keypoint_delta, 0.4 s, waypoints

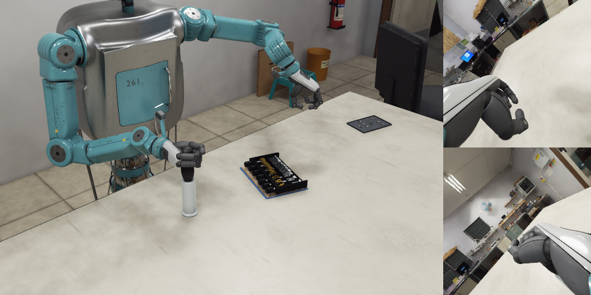R -33 636 1119, 100 -1 -5, -5 -1 -100, 0, tips 34 63 102, 21 39 77, 5 39 78. L 283 661 1473, 0 100 0, -99 0 15, 7, tips 18 -31 106, 18 -62 107, 6 -43 74. Base. Camera 823, 0 48 88, 100 0 0

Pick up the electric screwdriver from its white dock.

R503503496500487499500485499t499499498i500505480m501503479 L500499500495501501504501500t500500500i500501500m500500500
